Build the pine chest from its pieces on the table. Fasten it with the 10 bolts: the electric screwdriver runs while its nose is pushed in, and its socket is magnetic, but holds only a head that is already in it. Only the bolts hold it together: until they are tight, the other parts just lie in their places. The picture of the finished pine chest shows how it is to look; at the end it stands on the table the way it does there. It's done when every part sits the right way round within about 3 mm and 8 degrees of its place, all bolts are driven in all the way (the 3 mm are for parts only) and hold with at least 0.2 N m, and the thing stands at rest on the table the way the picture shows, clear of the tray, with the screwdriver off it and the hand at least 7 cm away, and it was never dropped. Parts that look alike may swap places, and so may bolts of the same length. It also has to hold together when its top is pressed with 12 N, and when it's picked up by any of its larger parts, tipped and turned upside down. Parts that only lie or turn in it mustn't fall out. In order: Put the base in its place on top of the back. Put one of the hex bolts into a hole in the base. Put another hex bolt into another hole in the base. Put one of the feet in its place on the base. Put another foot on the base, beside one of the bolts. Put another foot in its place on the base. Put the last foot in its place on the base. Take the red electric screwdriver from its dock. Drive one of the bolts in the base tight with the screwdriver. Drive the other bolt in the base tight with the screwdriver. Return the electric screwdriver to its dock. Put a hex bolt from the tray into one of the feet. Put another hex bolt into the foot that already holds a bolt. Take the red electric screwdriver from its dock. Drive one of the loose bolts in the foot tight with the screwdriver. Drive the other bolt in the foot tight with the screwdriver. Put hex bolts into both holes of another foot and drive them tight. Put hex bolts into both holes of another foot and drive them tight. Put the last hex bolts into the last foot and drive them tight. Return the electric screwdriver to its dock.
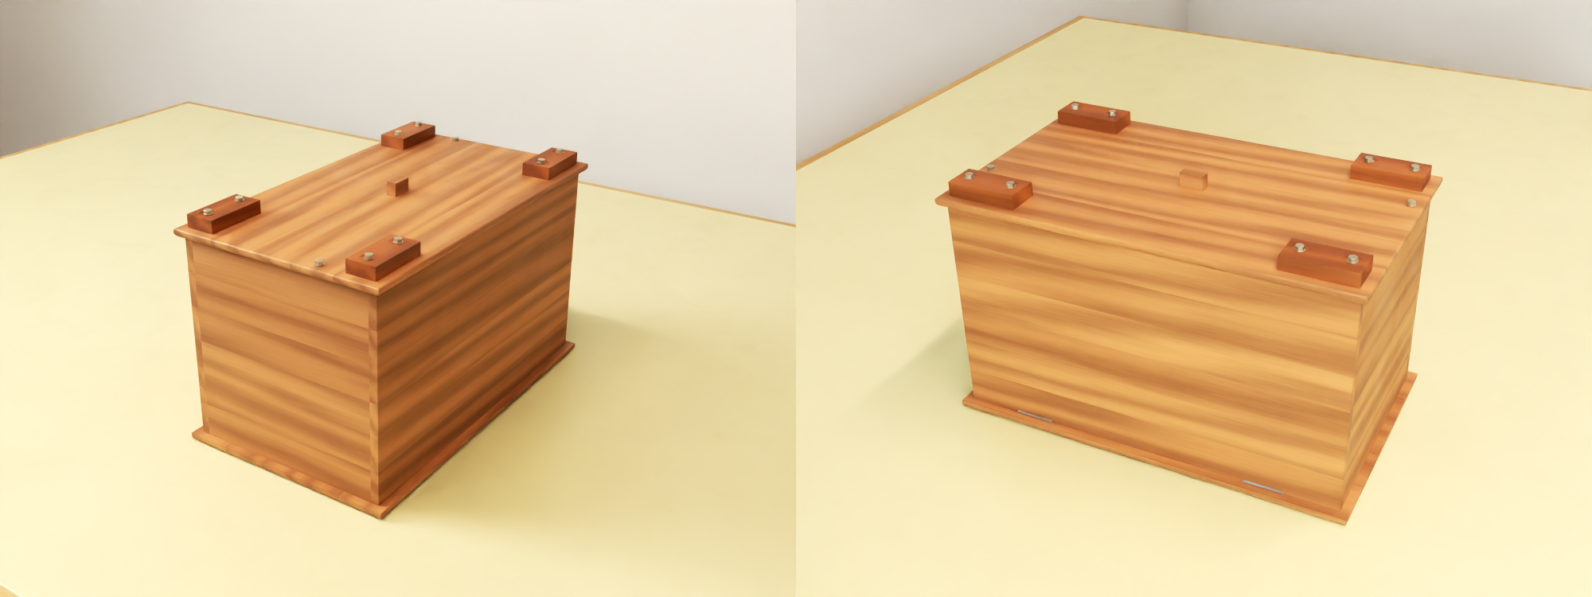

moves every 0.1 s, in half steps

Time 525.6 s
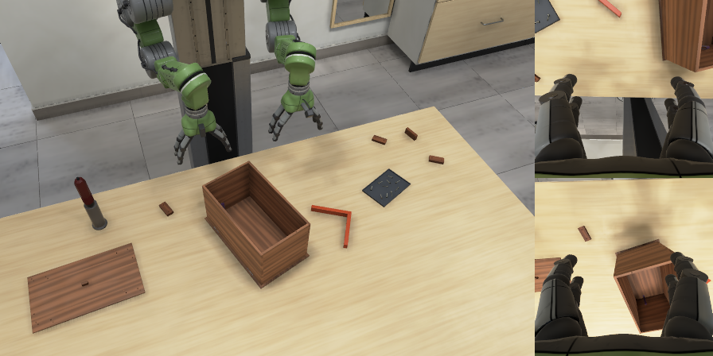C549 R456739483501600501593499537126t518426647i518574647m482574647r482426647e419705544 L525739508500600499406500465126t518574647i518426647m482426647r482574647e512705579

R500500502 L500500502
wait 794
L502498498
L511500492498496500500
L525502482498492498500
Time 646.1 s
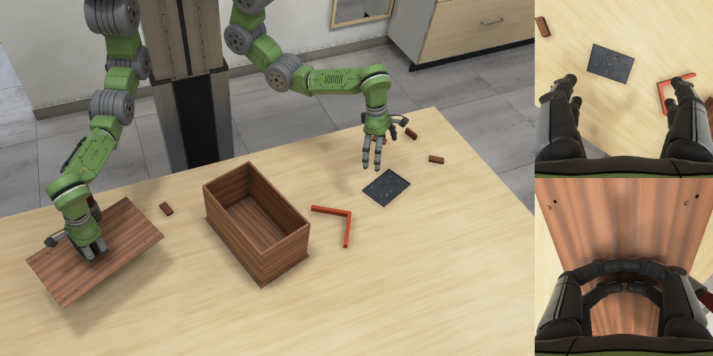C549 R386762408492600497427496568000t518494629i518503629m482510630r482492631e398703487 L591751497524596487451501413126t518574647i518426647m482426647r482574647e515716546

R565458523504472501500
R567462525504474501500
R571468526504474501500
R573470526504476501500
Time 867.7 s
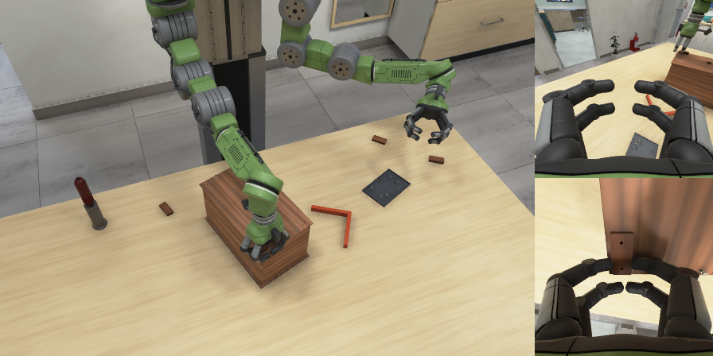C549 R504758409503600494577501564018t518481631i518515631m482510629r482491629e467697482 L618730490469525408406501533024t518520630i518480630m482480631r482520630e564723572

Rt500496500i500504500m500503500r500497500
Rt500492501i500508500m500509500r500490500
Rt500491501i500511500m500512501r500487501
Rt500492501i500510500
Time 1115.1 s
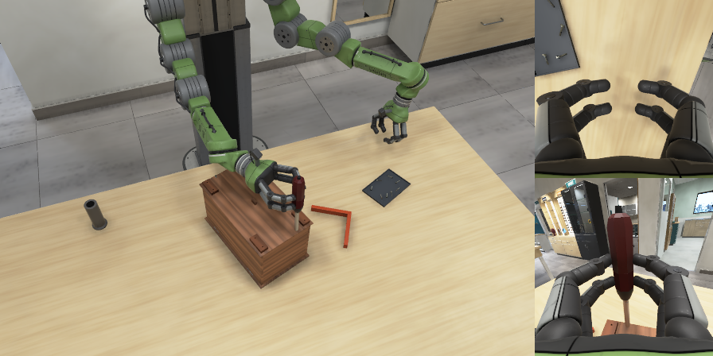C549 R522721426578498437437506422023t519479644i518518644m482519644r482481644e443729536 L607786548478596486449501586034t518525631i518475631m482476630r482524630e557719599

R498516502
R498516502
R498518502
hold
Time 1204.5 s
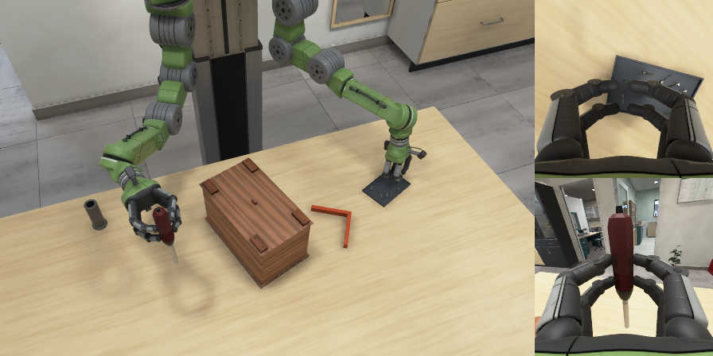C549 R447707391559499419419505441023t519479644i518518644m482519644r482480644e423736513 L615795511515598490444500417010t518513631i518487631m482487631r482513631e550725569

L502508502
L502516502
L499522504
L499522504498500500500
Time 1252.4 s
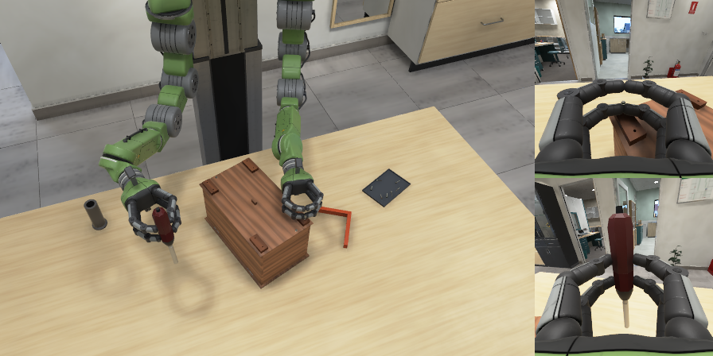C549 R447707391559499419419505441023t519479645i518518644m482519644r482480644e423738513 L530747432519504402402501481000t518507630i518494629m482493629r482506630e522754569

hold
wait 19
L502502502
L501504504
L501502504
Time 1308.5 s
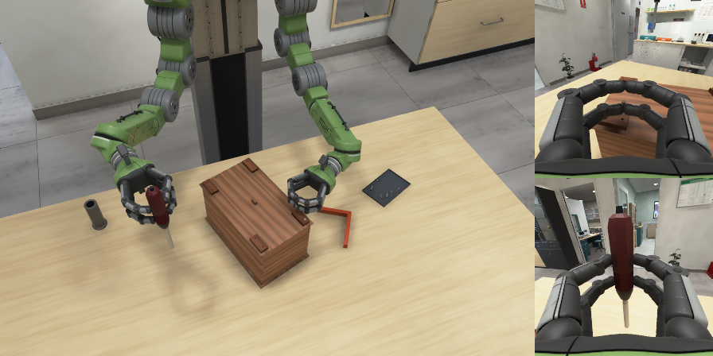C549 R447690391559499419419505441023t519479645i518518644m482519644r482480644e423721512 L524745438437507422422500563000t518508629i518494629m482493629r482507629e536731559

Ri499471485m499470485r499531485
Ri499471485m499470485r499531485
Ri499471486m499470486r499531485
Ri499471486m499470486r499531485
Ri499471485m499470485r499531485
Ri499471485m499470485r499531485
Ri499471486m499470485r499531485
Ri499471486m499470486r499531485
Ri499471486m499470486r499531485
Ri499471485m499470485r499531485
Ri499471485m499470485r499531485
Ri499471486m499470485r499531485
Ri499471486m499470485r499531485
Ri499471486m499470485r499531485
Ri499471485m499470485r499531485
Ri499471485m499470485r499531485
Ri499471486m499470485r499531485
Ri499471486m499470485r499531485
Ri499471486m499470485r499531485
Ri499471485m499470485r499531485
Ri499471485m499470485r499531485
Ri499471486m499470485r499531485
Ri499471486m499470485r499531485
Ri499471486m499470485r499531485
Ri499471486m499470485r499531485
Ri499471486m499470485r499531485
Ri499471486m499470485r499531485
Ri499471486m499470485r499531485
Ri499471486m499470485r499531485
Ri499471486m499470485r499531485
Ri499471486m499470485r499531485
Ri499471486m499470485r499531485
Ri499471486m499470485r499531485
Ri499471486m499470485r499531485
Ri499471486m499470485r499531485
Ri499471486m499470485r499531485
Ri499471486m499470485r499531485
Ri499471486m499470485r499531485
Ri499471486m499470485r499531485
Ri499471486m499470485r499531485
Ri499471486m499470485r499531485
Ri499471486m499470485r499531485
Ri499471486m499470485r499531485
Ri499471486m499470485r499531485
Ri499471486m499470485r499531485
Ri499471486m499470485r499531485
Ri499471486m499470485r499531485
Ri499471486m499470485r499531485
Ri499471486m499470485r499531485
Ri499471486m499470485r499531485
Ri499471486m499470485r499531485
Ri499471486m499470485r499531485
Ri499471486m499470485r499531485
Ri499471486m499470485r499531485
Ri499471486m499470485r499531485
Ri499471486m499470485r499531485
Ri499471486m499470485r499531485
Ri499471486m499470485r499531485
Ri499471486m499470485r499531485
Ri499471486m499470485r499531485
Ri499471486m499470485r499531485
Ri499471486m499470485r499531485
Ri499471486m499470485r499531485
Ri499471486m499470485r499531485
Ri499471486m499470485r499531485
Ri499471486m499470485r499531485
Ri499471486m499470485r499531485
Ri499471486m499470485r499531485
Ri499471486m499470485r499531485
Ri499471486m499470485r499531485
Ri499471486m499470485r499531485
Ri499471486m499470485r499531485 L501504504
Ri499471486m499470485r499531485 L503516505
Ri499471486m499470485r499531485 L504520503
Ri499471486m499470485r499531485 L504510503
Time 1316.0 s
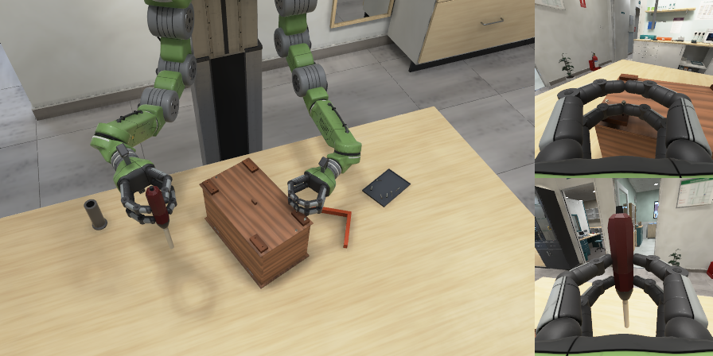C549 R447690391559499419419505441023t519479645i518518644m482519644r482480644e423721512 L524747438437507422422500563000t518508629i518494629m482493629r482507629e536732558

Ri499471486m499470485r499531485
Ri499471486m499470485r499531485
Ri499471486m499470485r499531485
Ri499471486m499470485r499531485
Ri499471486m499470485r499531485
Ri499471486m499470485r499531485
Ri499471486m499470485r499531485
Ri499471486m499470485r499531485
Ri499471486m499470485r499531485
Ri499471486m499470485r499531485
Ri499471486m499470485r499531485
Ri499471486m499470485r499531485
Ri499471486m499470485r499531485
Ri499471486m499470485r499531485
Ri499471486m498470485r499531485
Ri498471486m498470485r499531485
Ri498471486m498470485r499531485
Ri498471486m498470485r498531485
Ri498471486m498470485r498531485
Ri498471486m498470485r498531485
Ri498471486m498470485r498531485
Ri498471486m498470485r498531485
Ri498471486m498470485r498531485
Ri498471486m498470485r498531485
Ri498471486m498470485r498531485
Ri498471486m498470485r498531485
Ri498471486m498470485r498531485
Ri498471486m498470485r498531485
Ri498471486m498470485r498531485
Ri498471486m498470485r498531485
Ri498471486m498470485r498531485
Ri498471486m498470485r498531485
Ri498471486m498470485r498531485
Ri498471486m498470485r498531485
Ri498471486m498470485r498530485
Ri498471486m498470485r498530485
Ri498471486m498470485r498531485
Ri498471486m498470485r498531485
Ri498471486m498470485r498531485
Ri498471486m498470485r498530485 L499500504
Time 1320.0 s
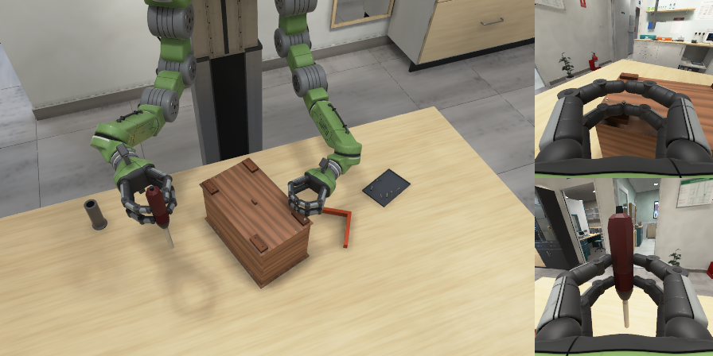C549 R447690391559499419419505441023t519479645i518518644m482519644r482480644e423721512 L524748438437507422422500563000t518508629i518494629m482493629r482507629e536732558

Ri498471486m498470485r498530485 L501504504
Ri498471486m498470485r498531485 L501506504
Ri498471486m498470485r498531485 L502502502
Ri498471486m498470485r498531485
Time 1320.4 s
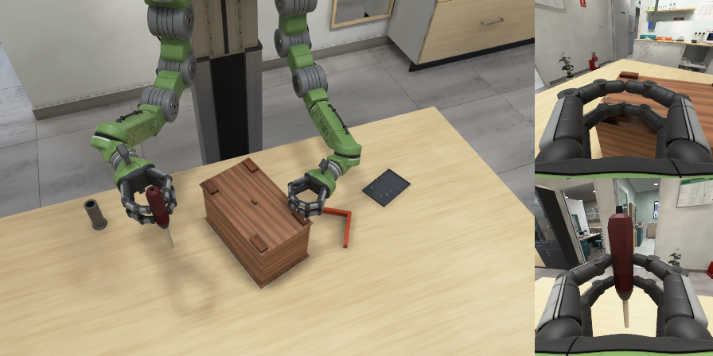C549 R447690391559499419419505441023t519479645i518518644m482519644r482480644e423721512 L524749438437507422422500563000t518508629i518494629m482493629r482507629e536733558

Ri498471486m498470485r498530485
Ri498471486m498470485r498530485
Ri498471486m498470485r498531485
Ri498471486m498470485r498531485
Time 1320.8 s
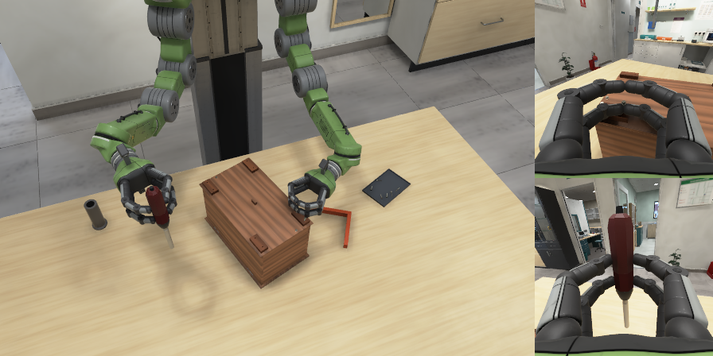C549 R447690391559499419419505441023t519479645i518518644m482519644r482480644e423721512 L524749438437507422422500563000t518508629i518494629m482493629r482507629e536733558

Ri498471486m498470485r498531485 Le500518498
Ri498471486m498470485r498530485e500498498
Ri498471486m498470485r498530485 Le500510498
Ri498471486m498470485r498531485
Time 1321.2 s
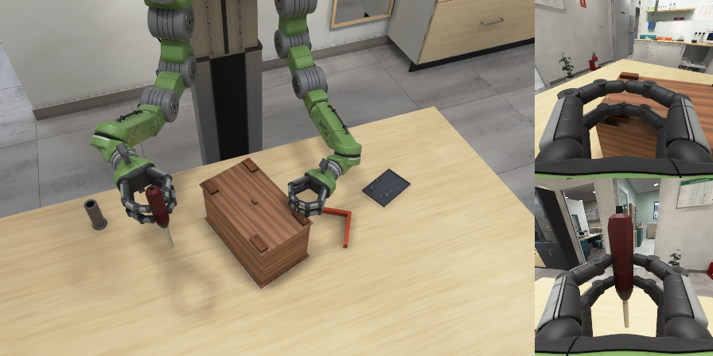C549 R447690391559499419419505441023t519479645i518518644m482519644r482480644e423721512 L524749438437507422422500563000t518508629i518494629m482493629r482507629e536734558

Ri498471486m498470485r498531485
Rt500522491i498470485m498469485r498532485 Lt500499500m500502499
Ri498470485m498469485r498532485 Lt500499500
Ri498469484m498469484r498532484
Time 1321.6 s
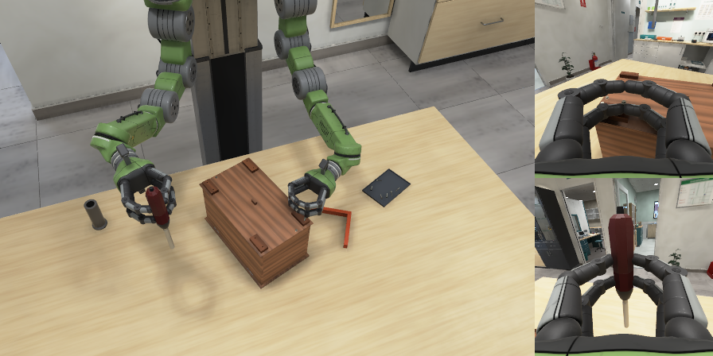C549 R447690391559499419419505441019t519481645i518517644m482518644r482482644e423722512 L524749438437507422422500563000t518507629i518494629m482493629r482507629e536735558

Ri498469484m498468484r498532483
Ri498469484m498468484r498532483
Ri498469484m498468484r498532483
Ri498469484m498469484r498532483
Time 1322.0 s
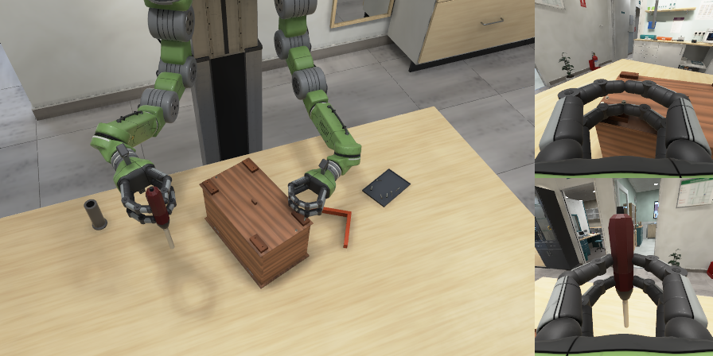C549 R447690391559499419419505441019t519481645i518517644m482518644r482482644e423722512 L524749438437507422422500563000t518507629i518494629m482494629r482507629e536735558

Ri498469484m498469484r498532483 L501500504
Ri498469484m498468484r498532483
Ri498469484m498468484r498532483
Ri498469484m498468484r498532483 Lt500502500i500498500m500498500r500501500
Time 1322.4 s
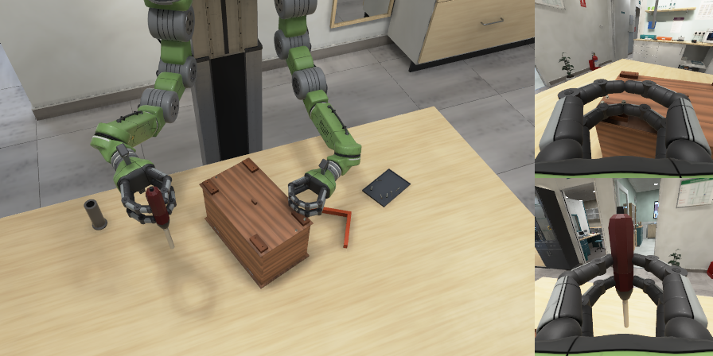C549 R447690391559499419419505441019t519481645i518517644m482518644r482482644e423722512 L524749438437507422422500563000t518507629i518494629m482494629r482507629e536735559

Ri498469484m498469484r498532483 Lt500506501i500494501m500494501r500505501
Ri498469484m498469484r498532483 Lt500507501i500492501m500493501r500507501
Ri498469485m498468484r498532484 Li500494501m500494501r500506501
Ri498470485m498469484r498531484
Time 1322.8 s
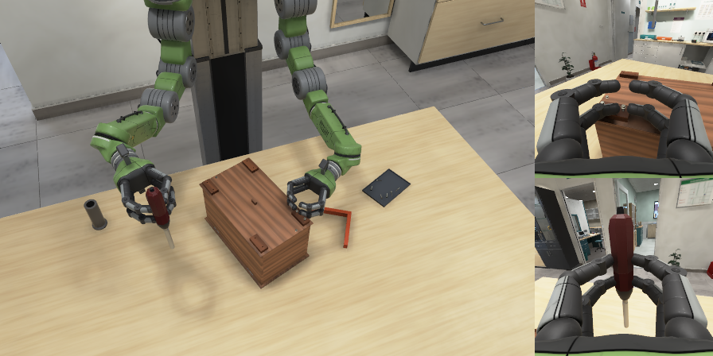C549 R447690391559499419419505441018t519482644i518516644m482517644r482483644e423722512 L524749438437507422422500563011t518514630i518487630m482487630r482513630e536735559

Ri498470485m498470484r498531484
Ri498470484m498470484r498531483
Ri498470484m498470484r498531483 L500496502
Ri498470484m498470484r498531483 L500492502
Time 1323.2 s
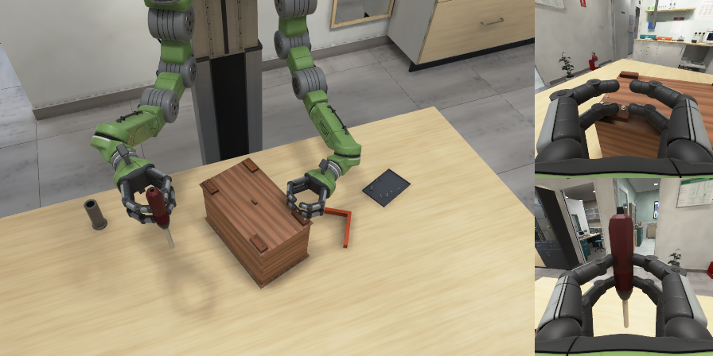C549 R447690391559499419419505441018t519482644i518516644m482517644r482483644e423722512 L524749438437507422422500563012t518514630i518487630m482486630r482514631e536735559

Ri498470485m498470485r498531484 L502490502
Ri498470485m498470485r498531484 L501494504
Ri498470485m498470485r498531484
Ri498470484m498470484r498531484
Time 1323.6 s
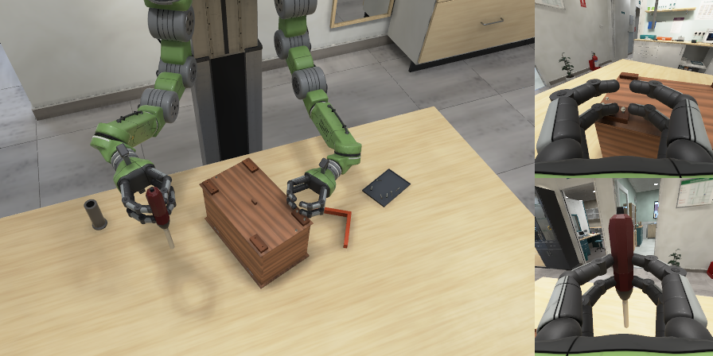C549 R447690391559499419419505441018t519482644i518516644m482517644r482483644e423722512 L524748438437507422422500563012t518514630i518487630m482486630r482514631e536735559

Ri498470484m498470484r498531484
Ri498470484m498470484r498531484 Le500532498
Ri498470484m498470484r498531484e500498498
Ri498470484m498470484r498531484 Le503514496
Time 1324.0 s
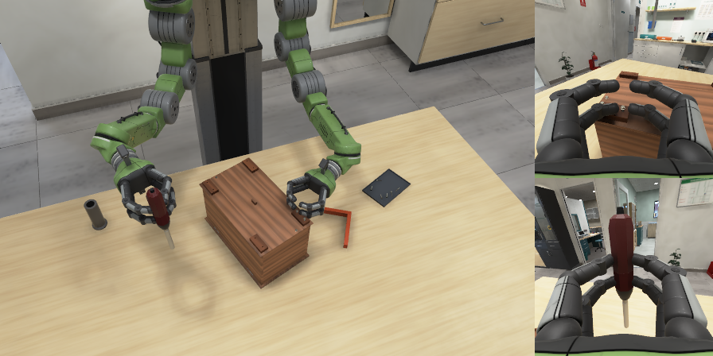C549 R447689391559499419419505441018t519482644i518516644m482517644r482483644e422723512 L524748438437507422422500563012t518514630i518487630m482486630r482514631e536739559

Ri498470484m498470484r498531484
Ri498470484m498470484r498531484
Ri498470484m498470484r498531484
Ri498470484m498470484r498531484
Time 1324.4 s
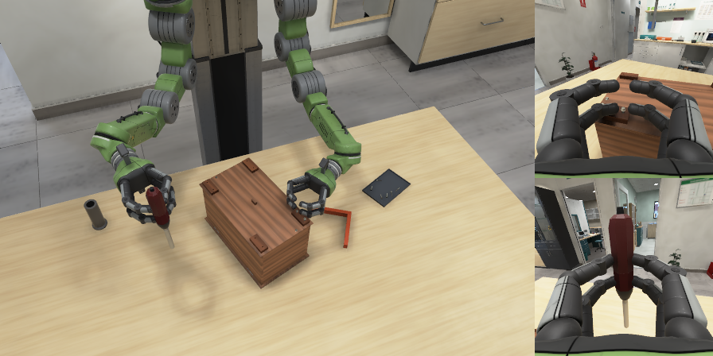C549 R447689391559499419419505441018t519482644i518516644m482517644r482483644e423722512 L524748438437507422422500563012t518514630i518487630m482486630r482514631e536739559

Ri498470484m498470484r498531484
Ri498470484m498470484r498531484
Ri498470484m498470484r498531484
Ri498470484m498470485r498531484
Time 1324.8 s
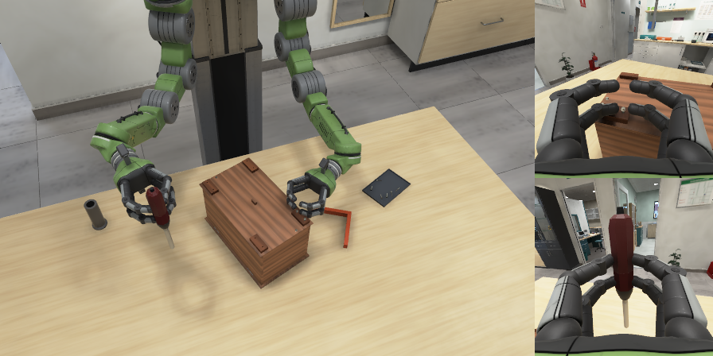C549 R447690391559499419419505441018t519482644i518516644m482517644r482483644e423722512 L524748438437507422422500563012t518514630i518487630m482486630r482514631e536739559

Ri498470484m498470485r498531484
Ri498470484m498470484r498531484
Ri498470484m498470484r498531484
Ri498470484m498470485r498531484
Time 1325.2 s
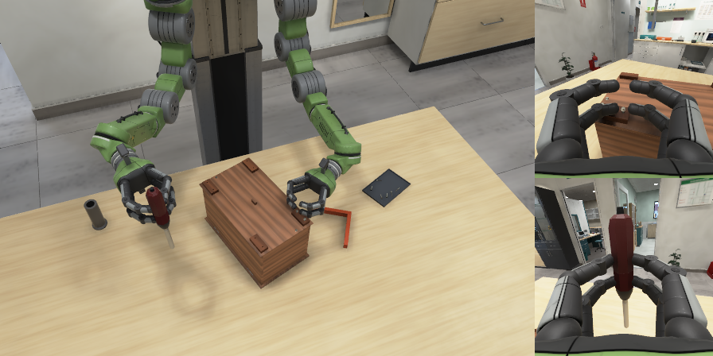C549 R447690391559499419419505441018t519482644i518516644m482517644r482483644e423722512 L524748438437507422422500563012t518514630i518487630m482486630r482514631e536739559

Ri498470484m498470485r498531484
Ri498470484m498470485r498531484
Ri498470484m498470485r498531484
Ri498470484m498470485r498531484
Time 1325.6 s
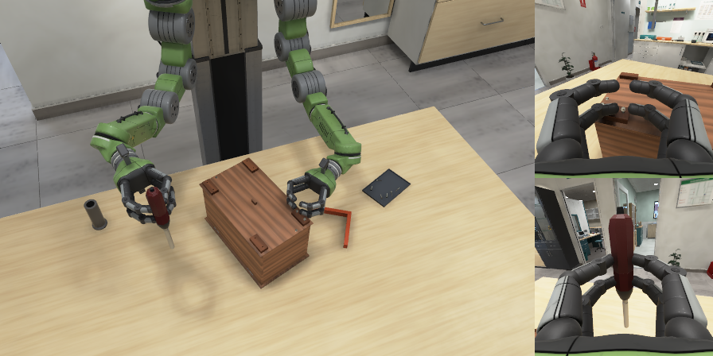C549 R447690391559499419419505441018t519482644i518516644m482517644r482483644e423722512 L524748438437507422422500563012t518514630i518487630m482486630r482514631e536739559

Ri498470484m498470485r498531484
Ri498470484m498470485r498531484
Ri498470484m498470485r498531484
Ri498470484m498470485r498531484
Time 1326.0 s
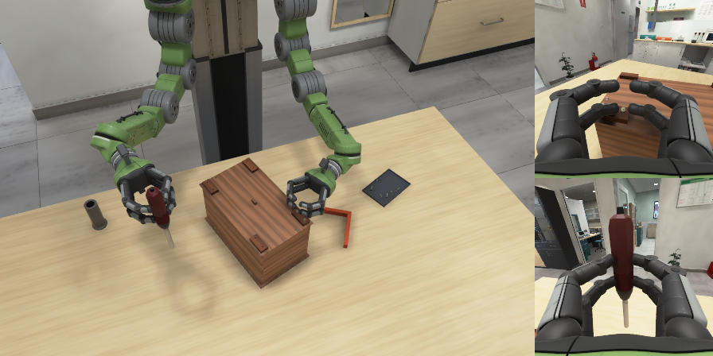C549 R447690391559499419419505441018t519482644i518516644m482517644r482483644e423722512 L524748438437507422422500563012t518514630i518487630m482486630r482514631e536739559

Ri498470484m498470485r498531484
Ri498470484m498470485r498531484
Ri498470484m498470485r498531484
Ri498470484m498470485r498531484
Ri498470484m498470485r498531484
Ri498470484m498470485r498531484
Ri498470484m498470485r498531484
Ri498470484m498470485r498531484
Ri498470484m498470485r498531484
Ri498470484m498470485r498531484
Ri498470484m498470485r498531484
Ri498470484m498470485r498531484
Ri498470484m498470485r498531484
Ri498470484m498470485r498531484
Ri498470484m498470485r498531484
Ri498470484m498470485r498531484
Ri498470484m498470485r498531484
Rt501521490i498470484m498470485r498531484
Ri498470484m498470485r498531484
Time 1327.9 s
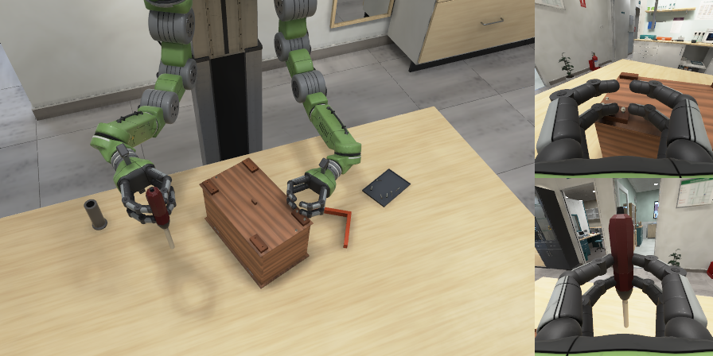C549 R447690391559499419419505441018t519482644i518516644m482517644r482483644e423722512 L524748438437507422422500563012t518514630i518487630m482486630r482514631e536739559

Rt500521490i498470484m498470485r498531484
Ri498470484m498470485r498531484
Ri498470484m498470485r498531484
Ri498470484m498470485r498531484
Ri498470484m498470485r498531484
Ri498470484m498470485r498531484
Ri498470484m498470485r498531484
Ri498470484m498470485r498531484
Ri498470484m498470485r498531484
Ri498470484m498470485r498531484
Ri498470484m498470485r498531484
Ri498470484m498470485r498531484
Ri498470484m498470485r498531484
Ri498470484m498470485r498531484
Ri498470484m498470485r498531484
Ri498470484m498470485r498531484
Ri498470484m498470485r498531484
Ri498470484m498470485r498531484
Ri498470484m498470485r498531484
Ri498470484m498470485r498531484
Ri498470484m498470485r498531484
Ri498470484m498470485r498531484
Ri498470484m498470485r498531484
Ri498470484m498470485r498531484
Ri498470484m498470485r498531484
Ri498470484m498470485r498531484
Ri498470484m498470485r498531484
Ri498470484m498470485r498531484
Ri498470484m498470485r498531484
Ri498470484m498470485r498531484
Ri498470484m498470485r498531484
Ri498470484m498470485r498531484
Ri498470484m498470485r498531484
Ri498470484m498470485r498531484
Ri498470484m498470485r498531484
Ri498470484m498470485r498531484
Ri498470484m498470485r498531484
Ri498470484m498470485r498531484
Ri498469484m498470485r498531484
Ri498469484m498470485r498531484
Ri498470484m498470485r498531484
Ri498470484m498470485r498531484
Ri498469484m498470485r498531484
Ri498469484m498470485r498531484
Ri498469484m498470485r498531484
Ri498470484m498470485r498531484
Ri498470484m498470485r498531484
Ri498469484m498470485r498531484
Ri498469484m498470485r498531484
Ri498469484m498470485r498531484
Ri498469484m498470485r498531484
Ri498469484m498470485r498531484
Ri498469484m498470485r498531484
Ri498469484m498470485r498531484
Ri499469484m498470485r498531484
Ri499469484m498470485r498531484
Ri499469484m498470485r499531484
Ri499469484m498470485r499531484
Ri499469484m498470485r499531484
Ri499469484m499470485r499531484
Ri499469483m499470484r499531484
Ri499469483m499470484r499531484
Ri499469484m499470485r499531484
Ri499469484m499470485r499531484
Ri499469484m499470485r499531484
Ri499469483m499470484r499531484
Ri499469483m499470484r499531484
Ri499469484m499470485r499531484
Ri499469484m499470485r499531484
Ri499469483m499470484r499531484
Ri499469483m499470484r499531484
Ri499469483m499470484r499531484
Ri499469484m499470485r499531484
Ri499469484m499470485r499531484
Ri499469483m499470484r499531484
Ri499469483m499470484r499531484
Ri499469483m499470484r499531484
Ri499469483m499470485r499531484
Ri499469483m499470485r499531484
Ri499469483m499470484r499531484
Ri499469483m499470484r499531484
Ri499469483m499470485r499531484
Ri499469483m499470485r499531484
Ri499469483m499470485r499531484
Ri499469483m499470484r499531484
Ri499469483m499470484r499531484
Ri499469483m499470485r499531484
Ri499469483m499470485r499531484
Ri499469483m499470485r499531484
Ri499469483m499470485r499531484
Ri499469483m499470485r499531484
Ri499469483m499470485r499531484
Ri499469483m499470485r499531484
Ri499469483m499470485r499531484
Ri499469483m499470485r499531484
Ri499469483m499470485r499531484
Ri499469483m499470485r499531484
Ri499469483m499470485r499531484
Ri499469483m499470485r499531484
Ri499469483m499470485r499531484
Ri499469483m499470485r499531484
Ri499469483m499470485r499531484
Ri499469483m499470485r499531484
Ri499469483m499470485r499531484
Ri499469483m499470485r499531484
Ri499469483m499470485r499531484
Ri499469483m499470485r499531484
Ri499469483m499470485r499531484
Ri499469483m499470485r499531484
Ri499469483m499470485r499531484
Ri499469483m499470485r499531484
Ri499469483m499470485r499531484
Ri499469483m499470485r499531484
Ri499469483m499470485r499531484
Ri499469483m499470485r499531484
Ri499469483m499470485r499531484
Ri499469483m499470485r499531484
Ri499469483m499470485r499531484
Ri499469483m499470485r499531484
Ri499469483m499470485r499531484
Ri499469483m499470485r499531484
Ri499469483m499470485r499531484
Ri499469483m499470485r499531484
Ri499469483m499470485r499531484
Ri499469483m499470485r499531484
Ri499469483m499470485r499531484
Ri499469483m499470485r499531484
Ri499469483m499470485r499531484
Ri499469483m499470485r499531484
Ri499469483m499470485r499531484
Ri499469483m499470485r499531485
Ri499469483m499470485r499531485
Ri499469483m499470485r499531484
Ri499469483m499470485r499531484
Ri499469483m499470485r499531484
Ri499469483m499470485r499531484
Ri499469483m499470485r499531484
Ri499469483m499470485r499531484
Ri499469483m499470485r499531484
Ri499469483m499470485r499531484
Ri499469483m499470485r499531484
Ri499469483m499470485r499531484
Ri499469483m499470485r499531484
Ri499469483m499470485r499531484
Ri499469483m499470485r499531484
Ri499469483m499470485r499531484
Ri499469483m499470485r499531484
Ri499469483m499470485r499531484
Ri499469483m499470485r499531484
Ri499469483m499470485r499531484
Ri499469483m499470485r499531484
Ri499469483m499470485r499531484
Ri499469483m499470485r499531484
Ri499469483m499470485r499531484
Ri499469483m499470485r499531484
Ri499469483m499470485r499531484
Ri499469483m499470485r499531484
Ri499469483m499470485r499531484
Ri499469483m499470485r499531484
R497496506500502500500i499469483m499470485r499531484 L501496504
R492500513500504500500i499469483m499470485r499531484 L505490505
